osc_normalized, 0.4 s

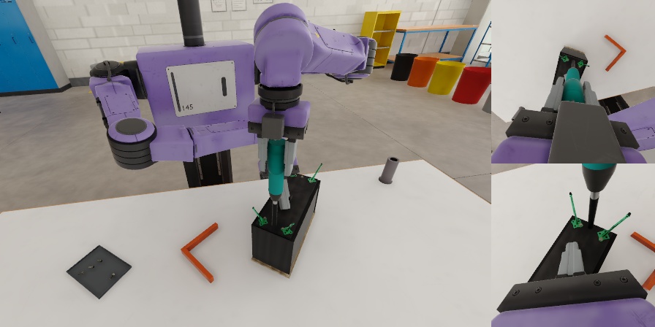R 465 112 927, 71 -12 -69, -17 -99 0, 0. L 506 63 1088, 1 0 -100, -65 -76 -1, 36. Base. Camera 824 -102 1334, -79 25 -56, 33 94 -4

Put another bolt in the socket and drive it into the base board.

[0.000, 0.000, 0.000, 0.000, 0.000, 0.000, 1.00, -0.004, 0.001, -0.048, 0.000, 0.000, 0.000, 0.99, 0.000, 0.000, 0.000]
